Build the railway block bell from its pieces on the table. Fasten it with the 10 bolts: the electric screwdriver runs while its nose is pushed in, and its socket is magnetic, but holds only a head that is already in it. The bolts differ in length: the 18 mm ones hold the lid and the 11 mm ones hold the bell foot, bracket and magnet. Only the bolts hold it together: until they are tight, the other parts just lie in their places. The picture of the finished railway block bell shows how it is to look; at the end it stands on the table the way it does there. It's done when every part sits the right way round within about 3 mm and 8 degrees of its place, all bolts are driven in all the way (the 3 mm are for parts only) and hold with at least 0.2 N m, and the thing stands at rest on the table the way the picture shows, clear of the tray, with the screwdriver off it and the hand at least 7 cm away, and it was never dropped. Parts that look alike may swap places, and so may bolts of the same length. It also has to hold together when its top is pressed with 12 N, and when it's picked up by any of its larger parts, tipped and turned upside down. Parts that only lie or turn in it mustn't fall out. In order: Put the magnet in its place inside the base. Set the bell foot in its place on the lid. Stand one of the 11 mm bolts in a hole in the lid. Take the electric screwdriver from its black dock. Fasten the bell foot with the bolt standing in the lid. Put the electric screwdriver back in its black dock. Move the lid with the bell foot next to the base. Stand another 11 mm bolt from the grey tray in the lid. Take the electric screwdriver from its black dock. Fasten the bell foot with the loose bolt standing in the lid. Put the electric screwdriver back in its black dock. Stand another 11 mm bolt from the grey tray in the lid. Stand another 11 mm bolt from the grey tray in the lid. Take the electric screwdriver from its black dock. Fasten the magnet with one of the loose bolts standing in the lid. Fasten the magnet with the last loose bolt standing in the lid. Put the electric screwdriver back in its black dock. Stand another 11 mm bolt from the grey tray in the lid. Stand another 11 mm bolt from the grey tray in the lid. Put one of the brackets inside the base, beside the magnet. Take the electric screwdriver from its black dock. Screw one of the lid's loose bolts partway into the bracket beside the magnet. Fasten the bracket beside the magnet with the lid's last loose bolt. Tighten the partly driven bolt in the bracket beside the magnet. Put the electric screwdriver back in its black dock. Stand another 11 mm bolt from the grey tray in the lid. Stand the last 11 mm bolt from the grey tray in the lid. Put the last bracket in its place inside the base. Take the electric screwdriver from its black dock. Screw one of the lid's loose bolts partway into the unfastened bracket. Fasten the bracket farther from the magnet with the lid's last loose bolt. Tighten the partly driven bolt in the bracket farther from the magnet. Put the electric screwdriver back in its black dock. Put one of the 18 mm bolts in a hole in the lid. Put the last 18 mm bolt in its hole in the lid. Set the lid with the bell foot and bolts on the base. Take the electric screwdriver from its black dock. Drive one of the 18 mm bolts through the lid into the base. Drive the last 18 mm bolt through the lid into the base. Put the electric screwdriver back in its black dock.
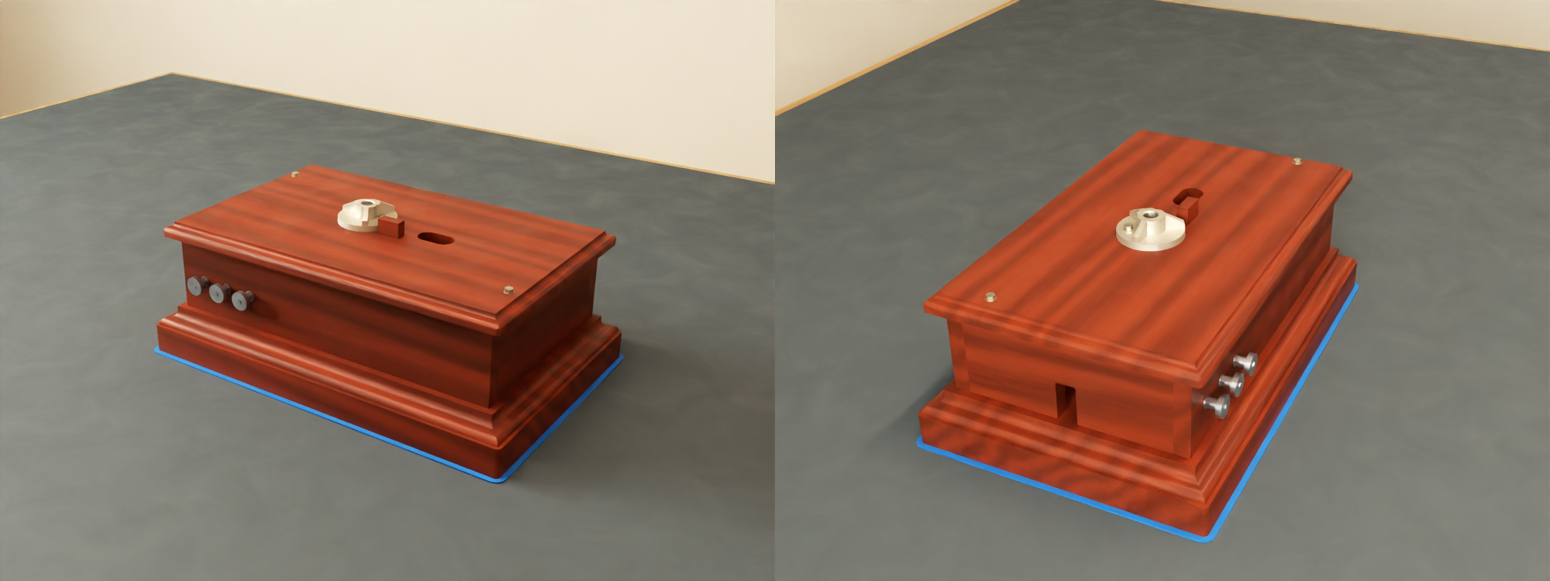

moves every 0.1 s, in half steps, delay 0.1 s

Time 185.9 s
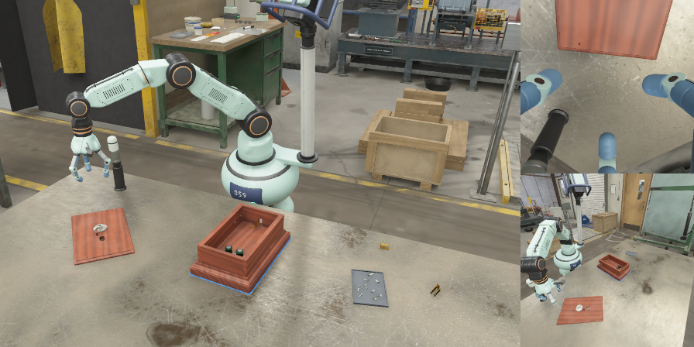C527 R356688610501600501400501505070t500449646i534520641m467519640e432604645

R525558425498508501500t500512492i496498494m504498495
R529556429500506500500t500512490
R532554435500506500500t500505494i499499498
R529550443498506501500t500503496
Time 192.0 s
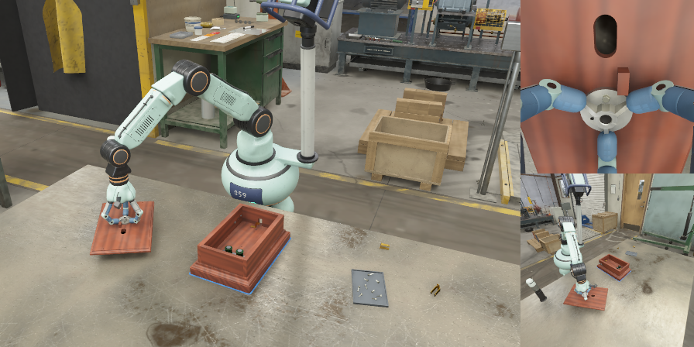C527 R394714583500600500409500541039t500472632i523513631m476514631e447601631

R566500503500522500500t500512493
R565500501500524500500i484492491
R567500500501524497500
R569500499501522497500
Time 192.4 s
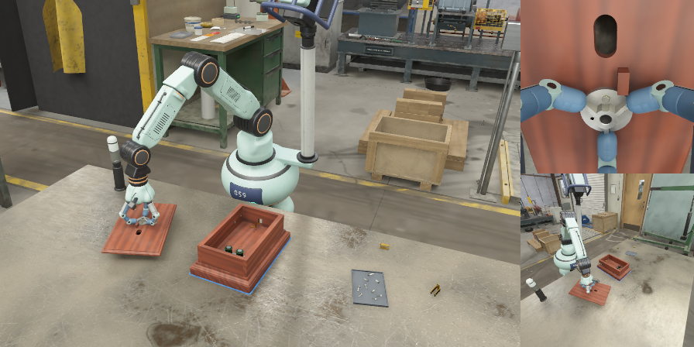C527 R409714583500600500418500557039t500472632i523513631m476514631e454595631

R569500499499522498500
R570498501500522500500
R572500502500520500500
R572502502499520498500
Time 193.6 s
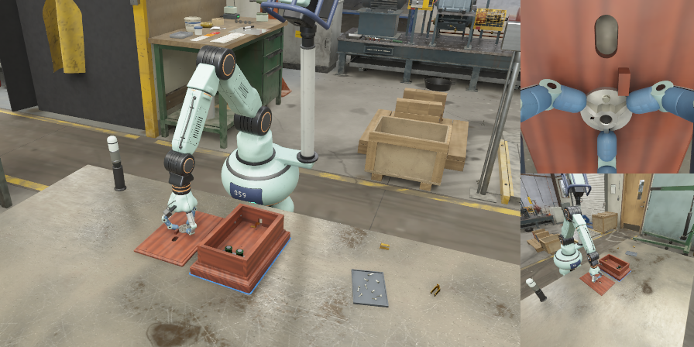C527 R439722583501600500440500580039t500472632i523513631m476514631e466590629

R500498500
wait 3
R500500500
R500504500
R501506502
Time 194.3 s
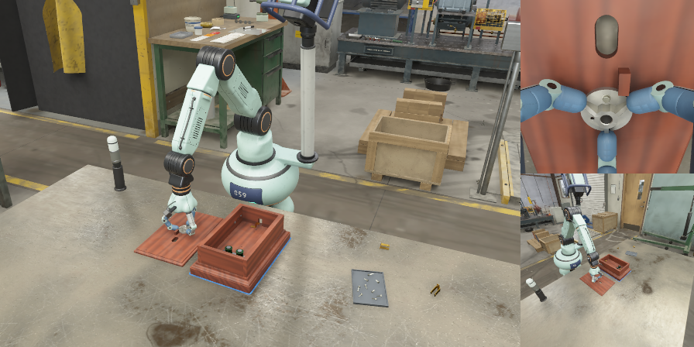C527 R439722583501600500440501580039t500472631i523513631m476514631e466590629

R500500500
Rm515491491
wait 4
Ri485492490
hold
hold
Rt500510494i486492491m514491492
R501500502t500505498i493496497m507496497
Rt500499500i501500500m500500501
Rt500497500i502501500m498501500
Rt500496501i504502501m496502502
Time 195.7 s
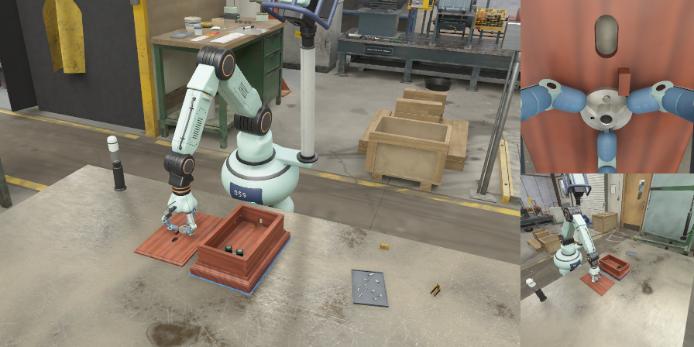C527 R439722583501600500440500580040t500471632i524514632m476514632e466590629

hold
Rm498501501
Rt500499501i501501501m499501500
Ri501501501m499501500
Ri501501501
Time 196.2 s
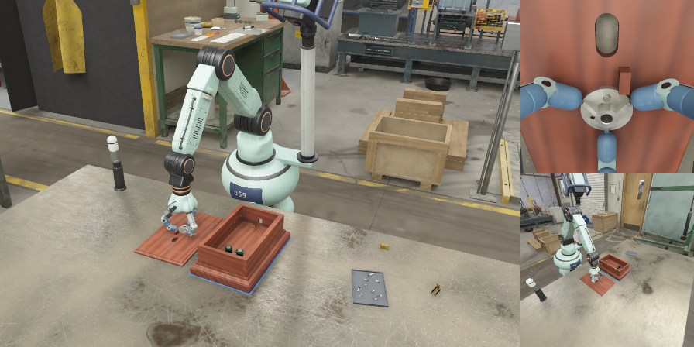C527 R440722583501600500440500580049t500467633i527516633m472516633e466590629

Ri501501501
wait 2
R500492500i502501501
R498482501
R498472501i501500500
R500466500
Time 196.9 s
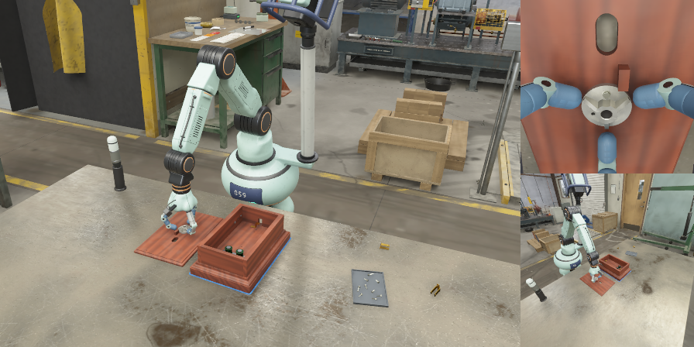C527 R439720584501600500440500580050t500467633i529517634m472516633e467588631

R500466500
R500472500
R500482500m500500501
hold
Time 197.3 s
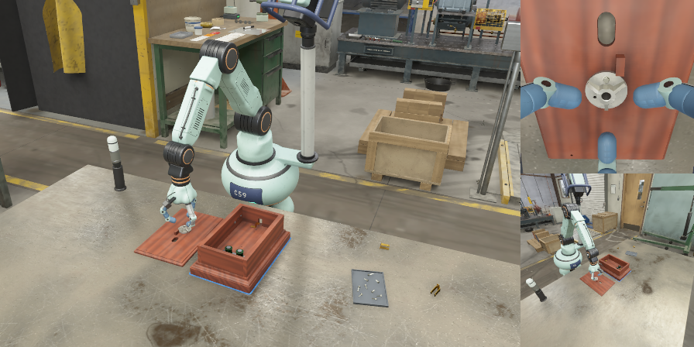C527 R439713584501600500440500580050t500467633i529516634m472516633e469585634

hold
hold
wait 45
R500496500
R500484500
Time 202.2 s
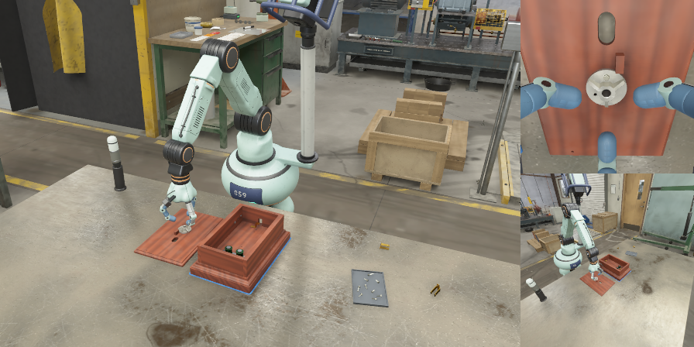C527 R439712584501600500440500580050t500467633i529516634m472516634e469585634

R500470500
R500454500
R500444500
R500442500
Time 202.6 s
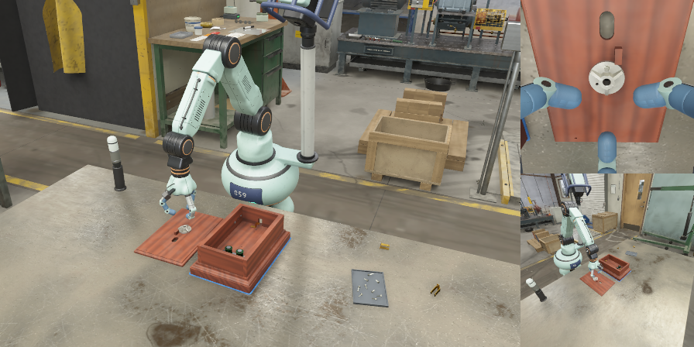C527 R440703584501600500440500580050t500467633i529516634m472516634e472581639

R500450500
R500462500
R502476499
R502488499
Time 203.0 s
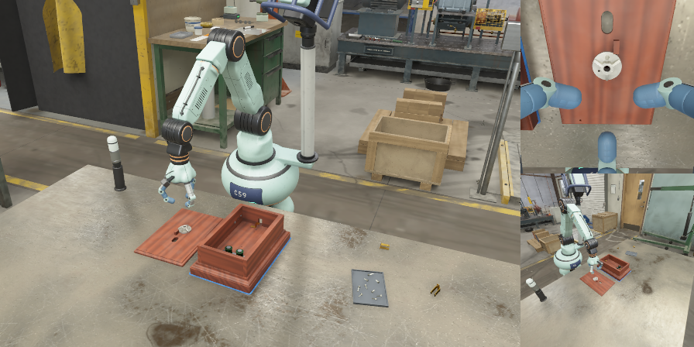C527 R440694584501600500440500580050t500467633i529516634m472516634e474578643

R500496500
hold
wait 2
B500501500
B500504500
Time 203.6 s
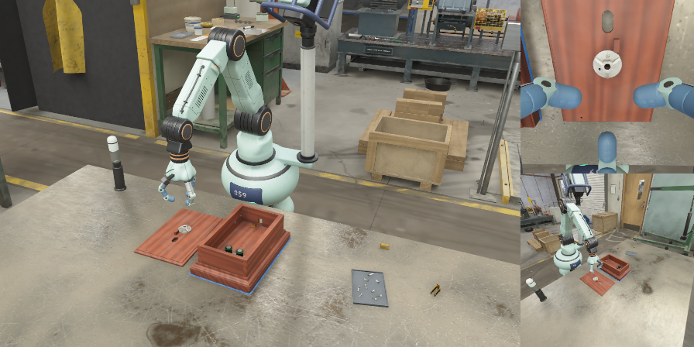C527 R440693584501600500440500580050t500467633i529516634m472516634e474578644

B500509500
B500515500
B500521500
B500525500
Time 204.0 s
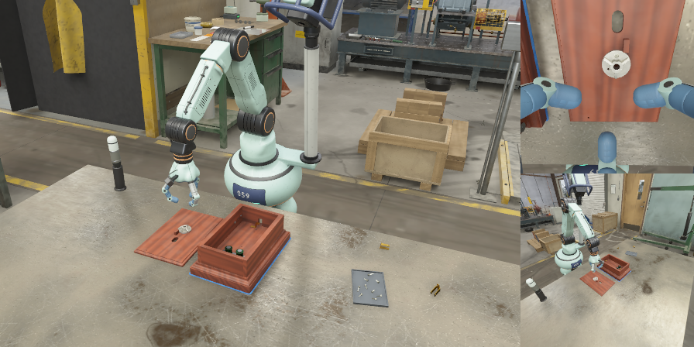C527 R445694581501600500440500580050t500467633i529516634m472516634e480578641

B500528500
B500531500
B500534500
B500535500
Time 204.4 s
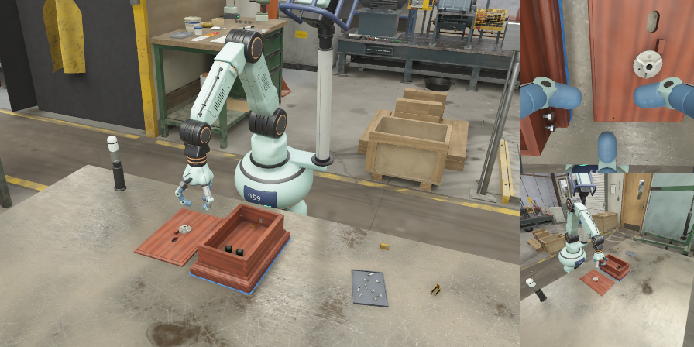C527 R458694576501600500440500580050t500467633i529516634m472516634e492578636

B500536500
B500535500
B500533500
B500531500
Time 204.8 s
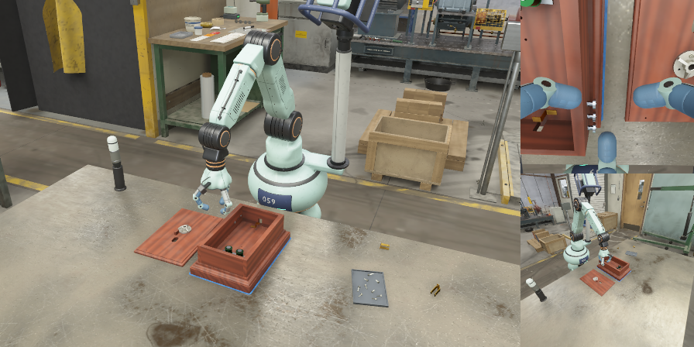C527 R472694570501600500440500580050t500467633i529516634m472516634e507578630

B500527500
B501524500
B501520500
B500514500
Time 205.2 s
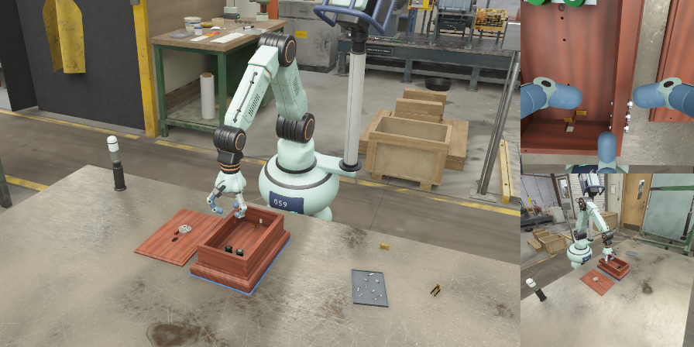C527 R482694565501600500440500580050t500467633i529516634m472516634e517578625

B500509500
hold
hold
hold
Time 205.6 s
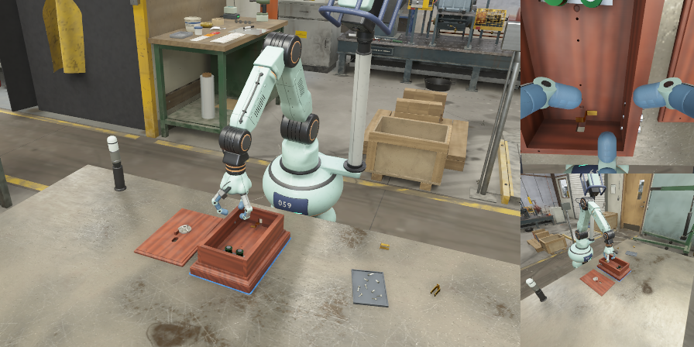C527 R484694564501600500440500580050t500467633i529516634m472516634e519578624

hold
hold
hold
hold
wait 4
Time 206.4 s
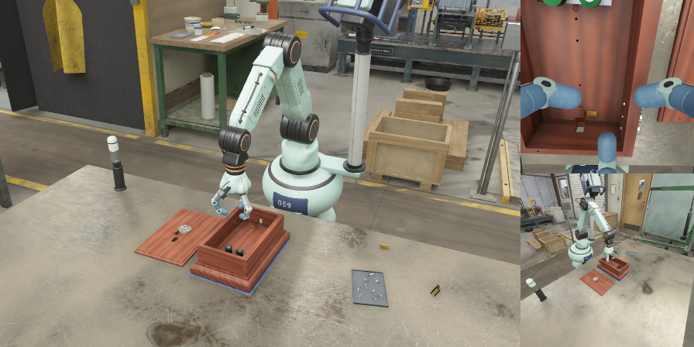C527 R484694564501600500440500580050t500467633i529516634m472516634e519578624

hold
R502496499i499500500
R505488497500496500500t500503499i496498498m504498498
R516482492500490500500t500506498i492496496m508496496
R538488481500482500500t500510496i486492493m514492493
R557498471498474501500t500510495i487493493m512493493
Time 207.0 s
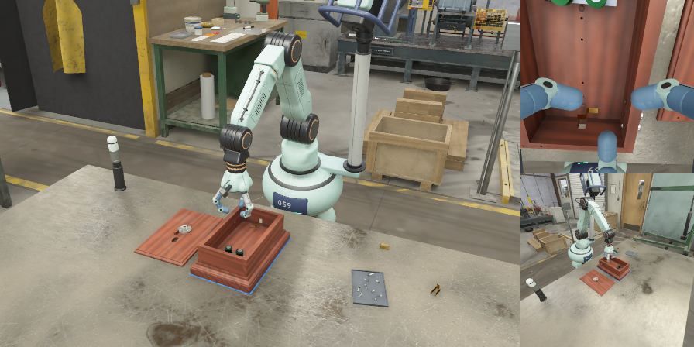C527 R489691562501600500434500575035t500473631i522513630m479512631e521577625

R570508465497470499500t500500501i501501502m498501502
R575514462499468498500t500499502i505503504m496502504
R575516462499468498500t500500502i503502503m498501503
R576516464497466499500t500505499i495497498m505497498
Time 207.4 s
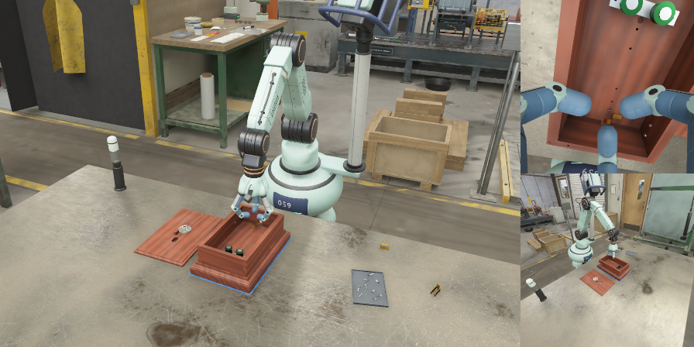C527 R502693555501600500420501559032t500475632i520512631m480512631e525578621

R578516463497464499500t500510496i488493494m512493493
R578516463497464499500t500509496i488493494m512493494
R578518463497464499500t500511495i487492492m513493492
R576518464498464501500t500506498i493496497m507496497
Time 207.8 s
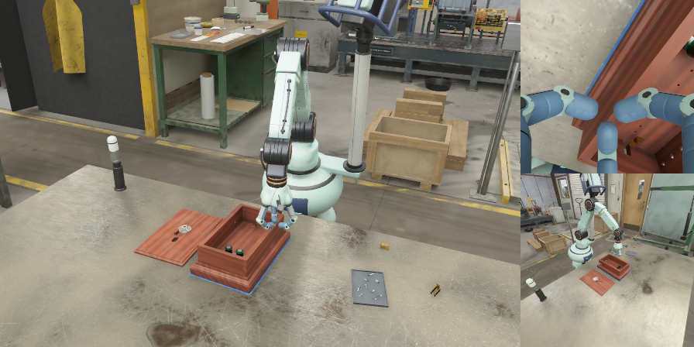C527 R520696547501600498407501535008t500485628i510506626m491505626e529581616

R574518465498464501500t500507498i493496497m507496497
R575516462497462499500t500504501i495498500m505498500
R577518461497462499500t500506499i492496496m508496497
R577520461497462499500t500507497i490495494m510495494
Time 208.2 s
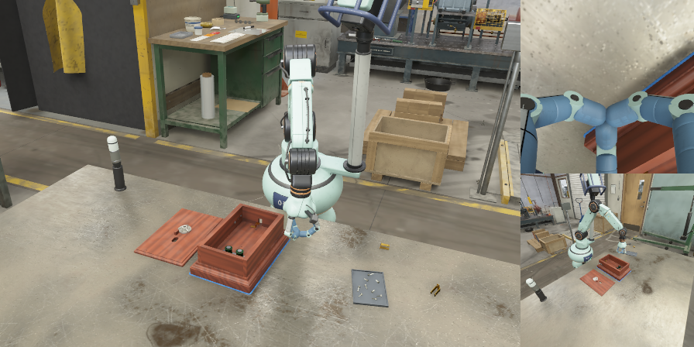C527 R538701537501600497400501504000t500491628i507503627m494503627e535585608

R575518462496464500500t500507497m510495494
R577516461496464500500t500506498i491496495m509495495
R577516461498466501500t500497505i504503505m496503505
R579518460498466501500t500497504
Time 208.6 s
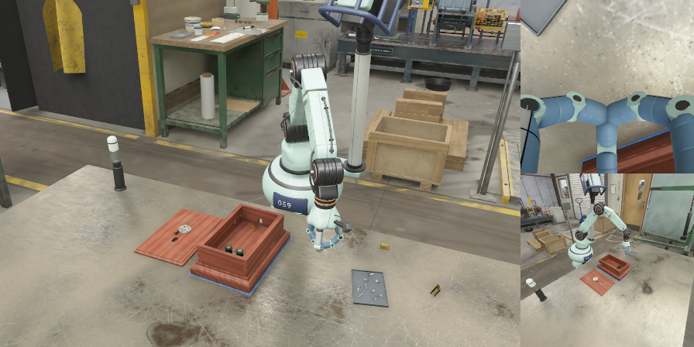C527 R553704530501600496402500479000t500492629i506503629m494503629e542591601

R580518460497466499500
R577520461497468499500
R570522465496472502500t500499500
R559522470496476502500
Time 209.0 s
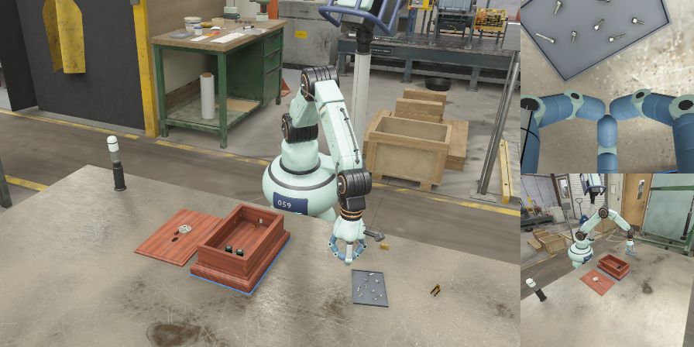C527 R570709521501600495410499456007t500489633i510506633m490506633e550600594

R546522477497478499500
R531522482497482499500
R516522492500490500500
R505518497500496500500
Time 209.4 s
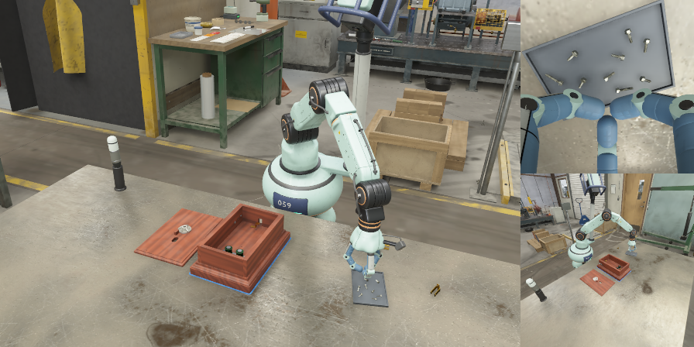C527 R579713516501600494418498443007t500488633i510506633m490506633e555606590

R502510499
hold
hold
hold
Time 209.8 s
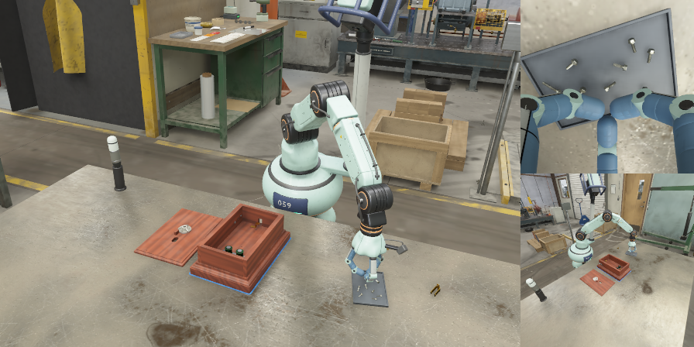C527 R580715516501600494418498442007t500488633i510506633m490506633e555606590

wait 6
R500502500
R502514499499508498500
R504526498499518498500
R503530496500522500500
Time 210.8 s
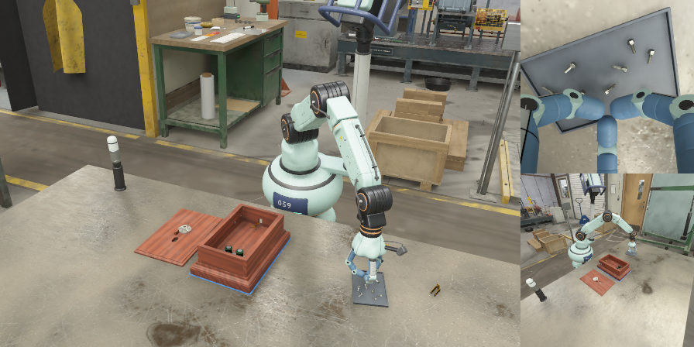C527 R580718516502600494415498448007t500488633i510506633m490506633e555608589

R504528498502522499500
R502520499499512498500
R500516500499504498500
R500510500
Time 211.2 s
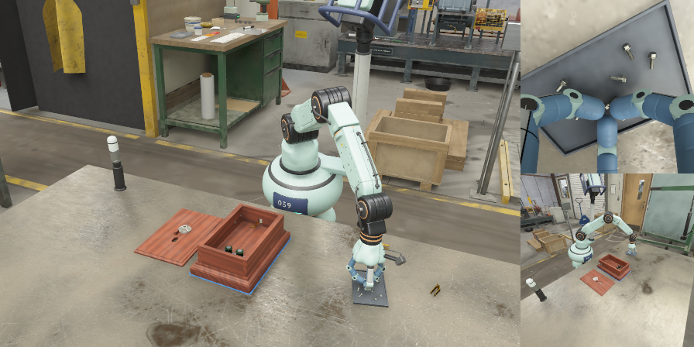C527 R580723516502600494410499457007t500488633i510506633m490506633e556611587

hold
hold
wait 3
R500506500
R500510500
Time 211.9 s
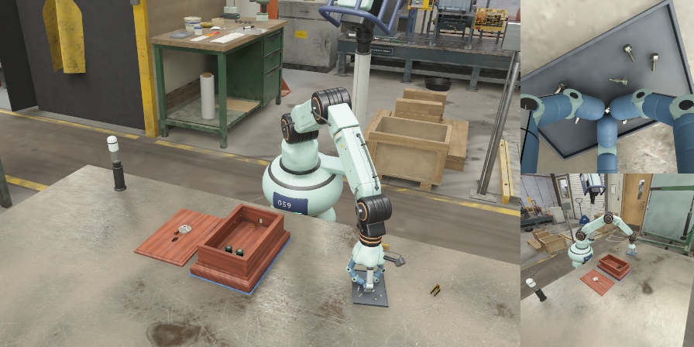C527 R581724516502600494410499457007t500488633i510506633m490506633e556611587

R500512500
R498512501
R499510503
hold
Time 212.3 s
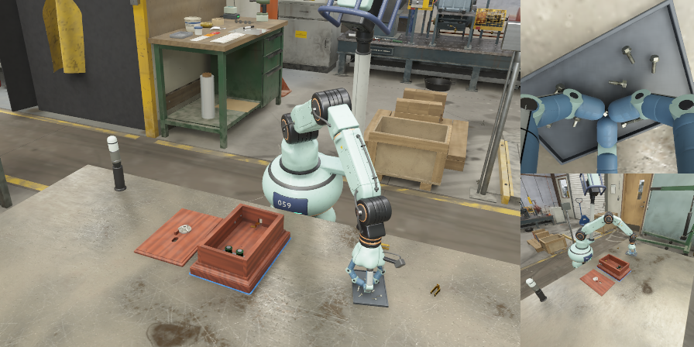C527 R580725515502600493410499457006t500489632i509505630m490505632e556612587

Ri502502504
Rt500505500i498500503m504498500
hold
Rt500499500i498499502m500500501
Rt500498500i498499503m499500500
